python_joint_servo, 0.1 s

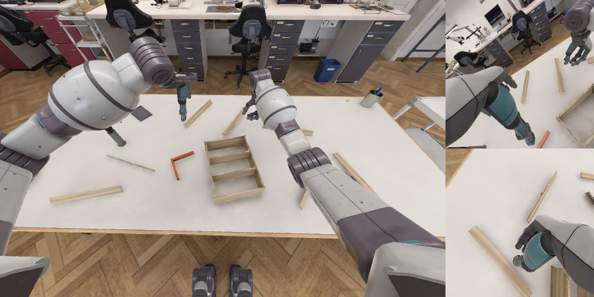R joints 66 11 -28 64 23 -102 120, 878 -135 98, 17 54 -82, -12 -82 -56, 17, tips 21 39 153, 30 77 154, 6 76 155. L joints 76 48 -54 121 44 -91 58, 677 165 314, 0 0 -100, -100 0 0, 85, tips 21 14 152, 22 -129 153, 9 -54 93. Torso joints 512. Base. Camera 166 1 713, 59 1 -81, 2 -100 0
right.servo_j([1.152, 0.193, -0.481, 1.122, 0.409, -1.774, 2.094])
right.gripper.move(0.017)
right.move_thumb(0.021, 0.039, 0.153)
right.move_index(0.030, 0.077, 0.154)
right.move_middle(0.006, 0.076, 0.155)
left.servo_j([1.329, 0.838, -0.944, 2.112, 0.767, -1.589, 1.010])
left.gripper.move(0.085)
left.move_thumb(0.021, 0.014, 0.152)
left.move_index(0.022, -0.129, 0.153)
left.move_middle(0.009, -0.054, 0.093)
torso.move(0.512)
base.move(0.000, 0.000, 0.000)

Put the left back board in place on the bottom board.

right.servo_j([1.223, 0.150, -0.558, 0.972, 0.447, -1.747, 2.281])
right.move_middle(0.006, 0.076, 0.154)
left.servo_j([1.328, 0.839, -0.943, 2.112, 0.768, -1.587, 1.011])
left.move_index(0.023, -0.130, 0.153)
